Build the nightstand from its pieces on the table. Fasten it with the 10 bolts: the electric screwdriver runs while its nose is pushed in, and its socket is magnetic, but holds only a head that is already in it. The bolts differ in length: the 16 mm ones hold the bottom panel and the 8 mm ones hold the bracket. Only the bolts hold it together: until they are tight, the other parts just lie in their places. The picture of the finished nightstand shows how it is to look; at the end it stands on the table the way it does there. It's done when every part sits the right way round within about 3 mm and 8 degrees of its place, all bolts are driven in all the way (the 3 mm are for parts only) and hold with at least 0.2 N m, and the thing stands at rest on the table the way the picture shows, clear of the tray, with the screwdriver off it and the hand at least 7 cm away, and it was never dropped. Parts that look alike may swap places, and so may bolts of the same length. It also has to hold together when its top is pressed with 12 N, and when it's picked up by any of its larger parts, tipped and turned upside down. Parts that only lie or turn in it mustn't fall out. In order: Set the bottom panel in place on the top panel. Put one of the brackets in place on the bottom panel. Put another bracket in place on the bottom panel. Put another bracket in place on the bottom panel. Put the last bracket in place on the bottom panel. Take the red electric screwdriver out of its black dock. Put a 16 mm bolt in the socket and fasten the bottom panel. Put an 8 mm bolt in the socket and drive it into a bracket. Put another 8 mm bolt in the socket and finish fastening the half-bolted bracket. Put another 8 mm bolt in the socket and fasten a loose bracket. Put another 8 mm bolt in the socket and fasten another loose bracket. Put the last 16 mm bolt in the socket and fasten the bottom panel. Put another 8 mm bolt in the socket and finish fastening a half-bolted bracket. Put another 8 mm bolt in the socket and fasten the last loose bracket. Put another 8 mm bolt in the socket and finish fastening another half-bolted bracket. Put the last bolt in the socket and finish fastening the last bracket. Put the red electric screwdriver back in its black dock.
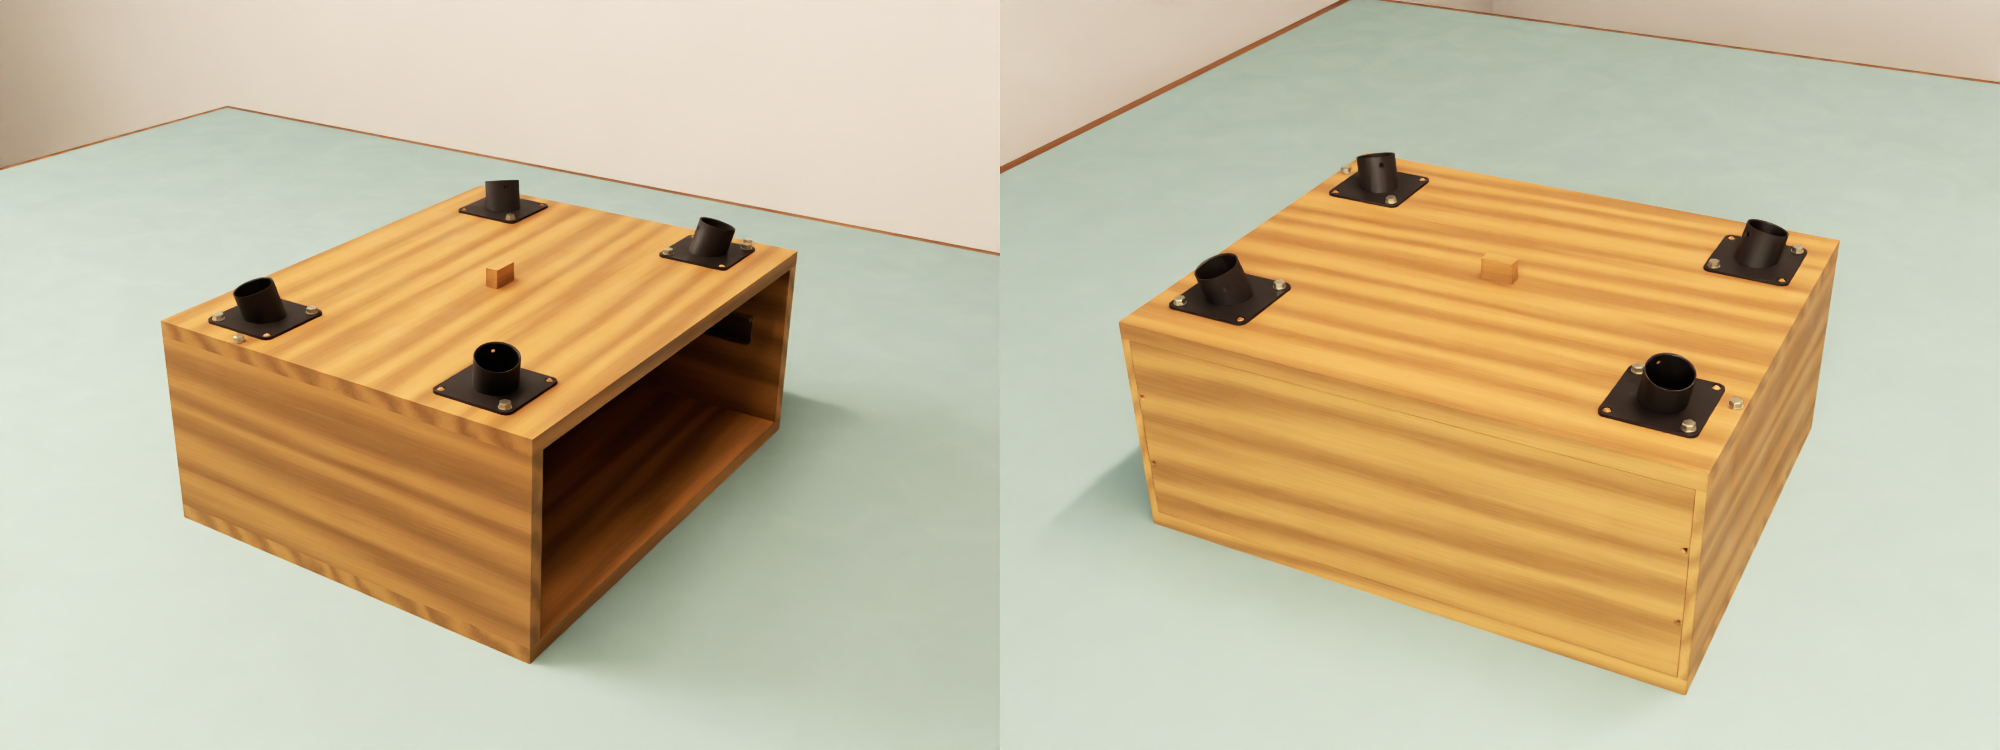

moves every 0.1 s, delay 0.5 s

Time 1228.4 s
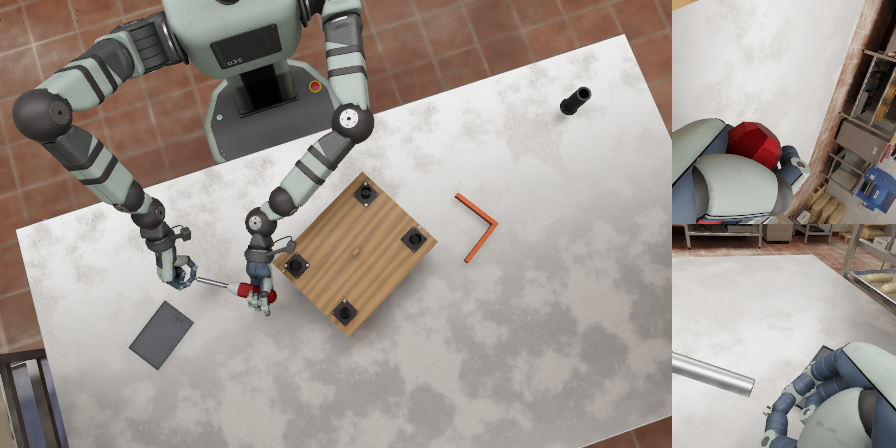C581 R420817267559577477454508411000t515534590i516544592m506537556r492535550e378722333 L460797245479459411485411544000t530445585i516471560m504472560r492475556e513774346

Lt498496498i501491485
hold
hold
Lm500490489
hold
hold
hold
hold
hold
Li502491486
hold
hold
Lm499490489
hold
Ri501497498
hold
Lm500490489
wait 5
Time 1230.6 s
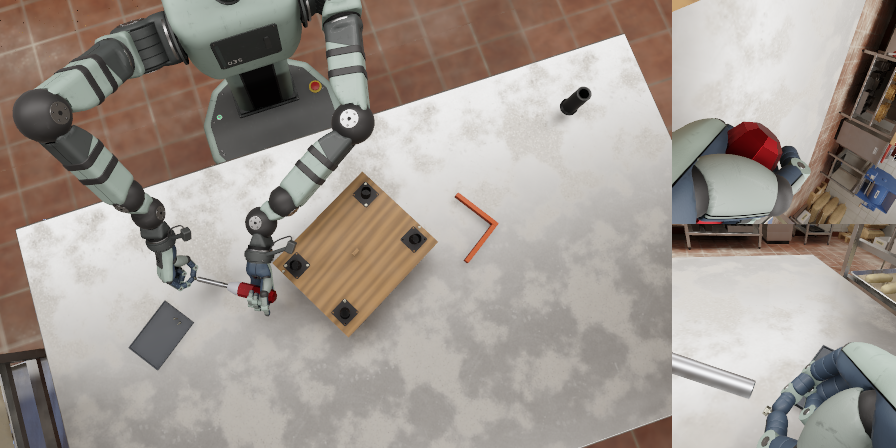C581 R420817267559577477454508411000t515534590i516544592m506537556r492535550e378722333 L460797245479459411485411544000t530445586i516471560m504472560r492475556e513774346

hold
hold
hold
Rt501503499 Lm501490489
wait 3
Lm500490489
hold
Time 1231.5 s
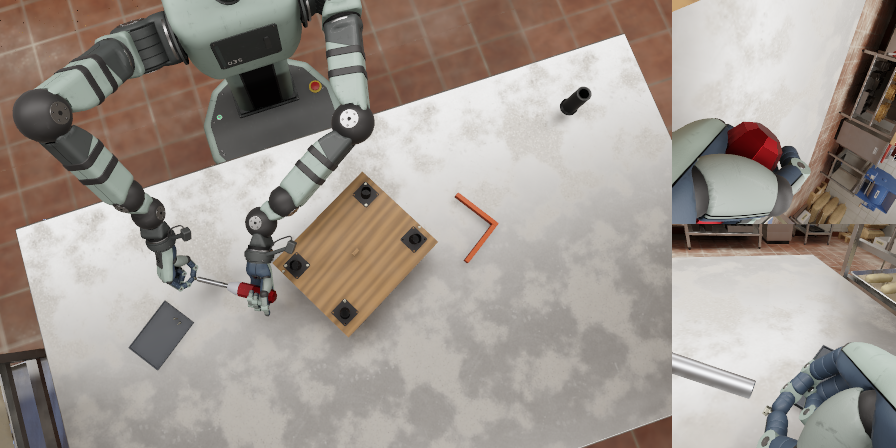C581 R420817267559577477454508411000t515534590i516544592m506537556r492535550e378722333 L460797245479459411485411544000t530445586i516471560m504472560r492475556e513774346

hold
hold
hold
hold
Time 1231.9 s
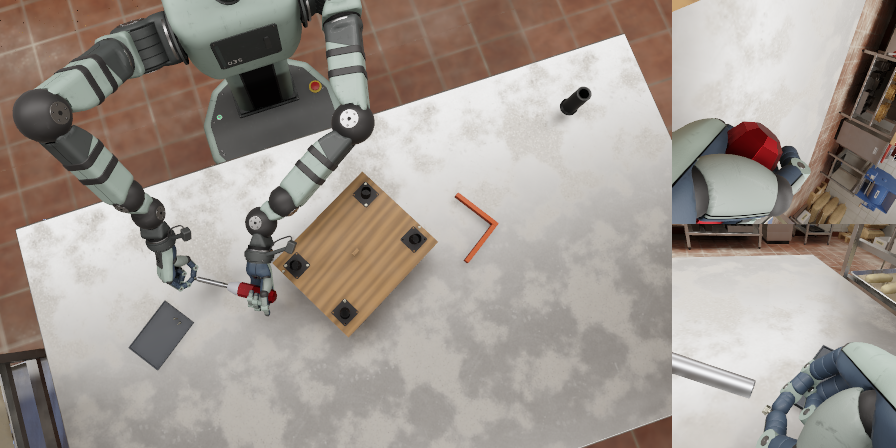C581 R420817267559577477454508411000t515534591i516544591m506537556r492535550e378722333 L460797245479459411485411544000t530445586i516471560m505472560r492475556e513774346

hold
hold
Lt499496498
Rt500503498 Lm499490489
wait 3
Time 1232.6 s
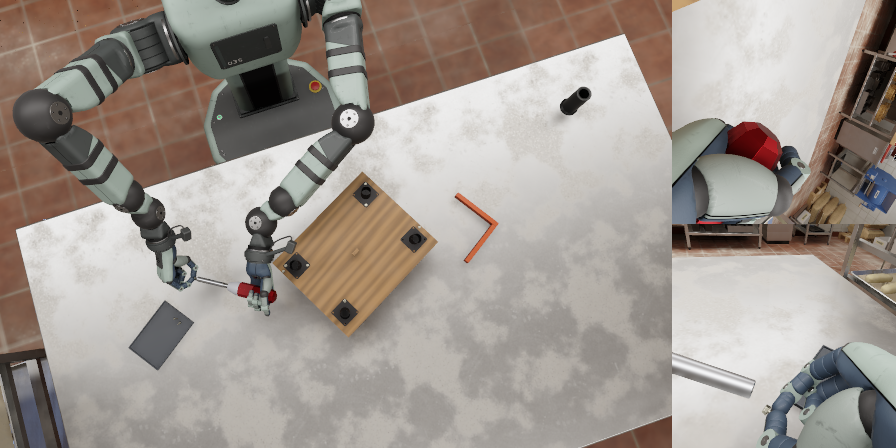C581 R420817267559577477454508411000t515534591i516544591m506537556r492535550e378722333 L460797245479459411485411544000t530445586i516471560m505472560r492475556e513774346

R500498501500499499500 Lm500490489
R500498501499497497500 Li502491486
R500498501499495496500i500498499
R499498501498493495500 Lt498496497
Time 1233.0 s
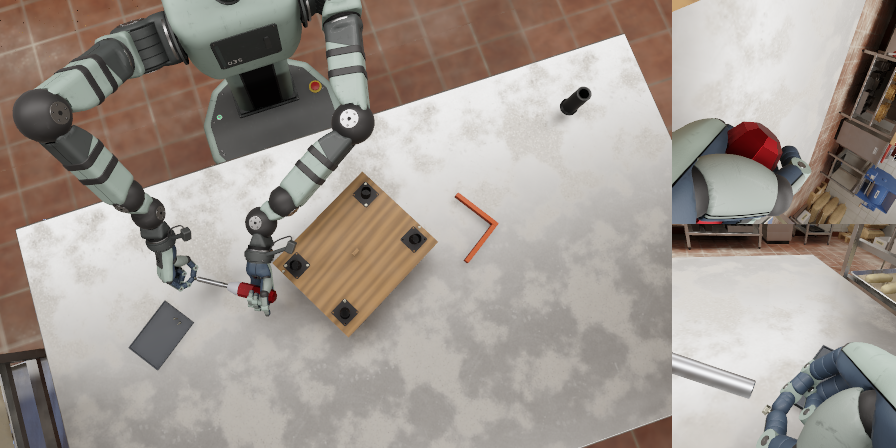C581 R420817267559577477454508411000t515534591i516544591m506537556r492535550e378722333 L460797245479459411485411544000t531445586i516471560m504472560r492475556e513774346

R499497501498492493500
R499497501498491492500
R499497500497490492500
R499497500497489492500t501503498
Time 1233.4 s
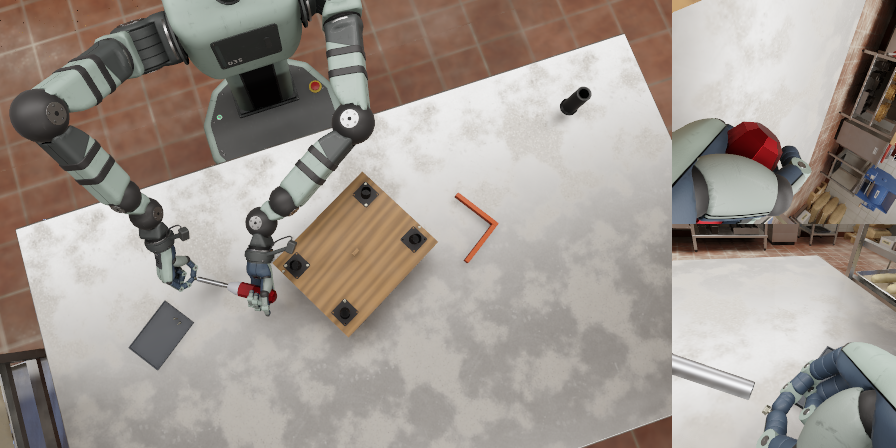C581 R420817267562576478457509410000t515534590i516544591m506537556r492535550e376722333 L460797245479459411485411544000t531445586i516471560m504472560r492475556e513774346

R499497500497489491500
R500497500497490491500 Lm501490489
R500497501497490492500
R500497501498490492500
